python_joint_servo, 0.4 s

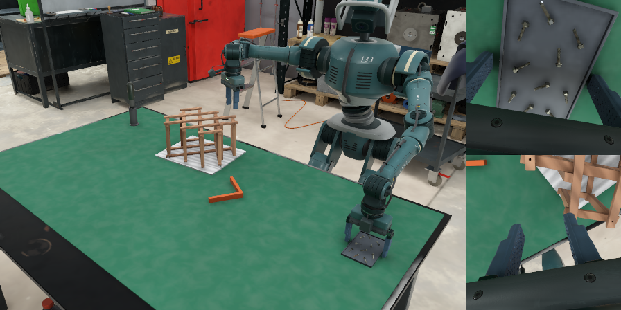R joints 95 66 -83 103 94 -100 58, 441 -340 273, 1 0 -100, -35 -94 0, 46. L joints 74 26 -99 31 96 -69 7, 606 342 14, 0 0 -100, -3 100 0, 108. Torso joints 396. Base. Camera 1642 674 821, -69 -58 -44, -65 76 1
right.servo_j([1.651, 1.148, -1.451, 1.797, 1.644, -1.751, 1.015])
right.gripper.move(0.046)
left.servo_j([1.284, 0.454, -1.726, 0.540, 1.678, -1.208, 0.118])
left.gripper.move(0.108)
torso.move(0.396)
base.move(0.000, 0.000, 0.000)

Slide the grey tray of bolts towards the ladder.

left.servo_j([1.284, 0.463, -1.723, 0.553, 1.679, -1.202, 0.120])
left.gripper.move(0.080)
